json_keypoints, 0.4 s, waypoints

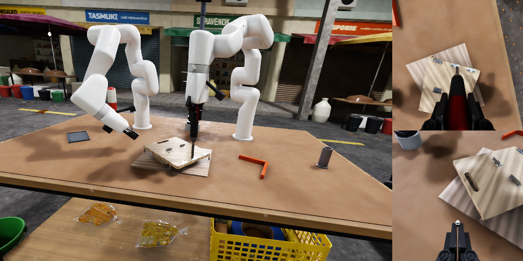R 404 -233 81, -38 62 -69, 85 53 0, 2. L 503 68 229, 1 0 -100, 93 -37 1, 30. Camera 1171 141 391, -94 -9 -32, -12 99 7
{"right": {"points": [450.0, -306.7, 163.3, 395.0, -238.2, 80.8, 413.6, -226.8, 80.8]}, "left": {"points": [502.1, 68.5, 349.1, 526.6, 59.1, 229.4, 480.3, 77.5, 228.9]}}

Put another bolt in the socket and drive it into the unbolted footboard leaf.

{"right": {"points": [449.6, -307.8, 163.7, 396.1, -238.3, 81.2, 413.2, -228.0, 81.2]}, "left": {"points": [502.2, 68.8, 355.1, 520.3, 62.9, 235.3, 486.9, 74.4, 234.9]}}
